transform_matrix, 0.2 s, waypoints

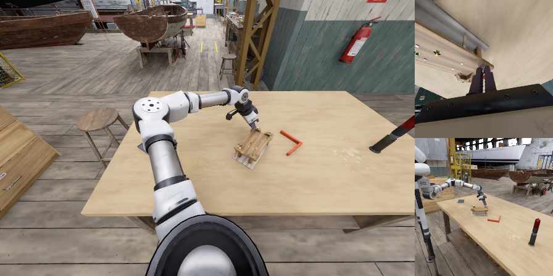R 803 -241 108, 11 -49 -86, 96 27 -3, 6. Base. Head 0 46. Camera 250 0 590, 69 0 -72, 0 -100 0
matrix: -0.252 0.961 0.112 0.803 0.826 0.273 -0.494 -0.241 -0.505 -0.032 -0.862 0.108; gripper: 0.006
base: 0.000 0.000 0.000
head: -0.001 0.804

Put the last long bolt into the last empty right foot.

matrix: -0.251 0.961 0.112 0.803 0.826 0.273 -0.494 -0.242 -0.505 -0.032 -0.862 0.103; gripper: 0.000
